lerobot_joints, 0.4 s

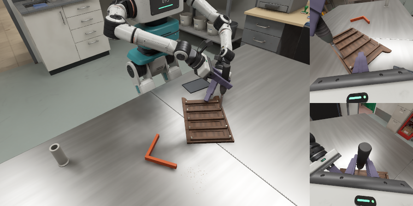R joints 95 35 -111 76 -61 25 -25, 677 -82 169, 49 59 -64, 77 -64 0, 31. L joints 59 15 -78 63 -79 33 -49, 588 -104 37, 25 -78 -57, -95 -30 0, 0. Torso joints 337. Base. Camera 1119 -747 703, -65 41 -64, 58 81 -8
{"right_j1.pos": 94.6, "right_j2.pos": 34.6, "right_j3.pos": -110.7, "right_j4.pos": 75.8, "right_j5.pos": -61.4, "right_j6.pos": 24.9, "right_j7.pos": -25.4, "right_grip.pos": 24, "left_j1.pos": 58.9, "left_j2.pos": 14.6, "left_j3.pos": -77.7, "left_j4.pos": 62.5, "left_j5.pos": -79.4, "left_j6.pos": 33.4, "left_j7.pos": -49.4, "left_grip.pos": 0, "t1.pos": 337.2, "forward.pos": 0.0, "left.pos": 0.0, "turn_left.pos": 0.0}

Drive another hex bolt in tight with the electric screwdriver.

{"right_j1.pos": 93.6, "right_j2.pos": 34.7, "right_j3.pos": -110.3, "right_j4.pos": 75.1, "right_j5.pos": -61.2, "right_j6.pos": 25.0, "right_j7.pos": -26.5, "right_grip.pos": 0, "left_j1.pos": 58.8, "left_j2.pos": 14.1, "left_j3.pos": -78.2, "left_j4.pos": 61.3, "left_j5.pos": -79.5, "left_j6.pos": 34.0, "left_j7.pos": -49.4, "left_grip.pos": 0, "t1.pos": 336.6, "forward.pos": 0.0, "left.pos": 0.1, "turn_left.pos": 0.0}
